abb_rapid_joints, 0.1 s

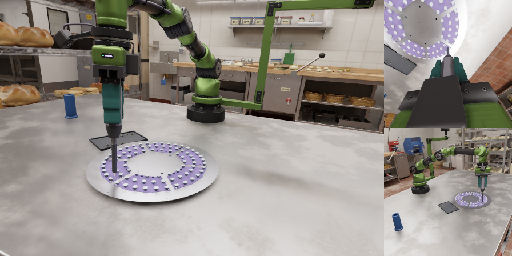R joints 4 60 20 34 -51 104 -147, 599 19 147, 4 -1 -100, 85 52 3, 30. Camera 933 319 263, -88 -36 -30, -39 92 5
MoveAbsJ [3.9,59.8,20.1,34.0,-50.6,103.6,-146.7], vmax, fine, tool0;
g_MoveTo 30.3;

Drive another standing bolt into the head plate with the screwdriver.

MoveAbsJ [3.9,59.6,20.1,34.0,-50.5,103.6,-146.7], vmax, fine, tool0;
g_MoveTo 0.3;
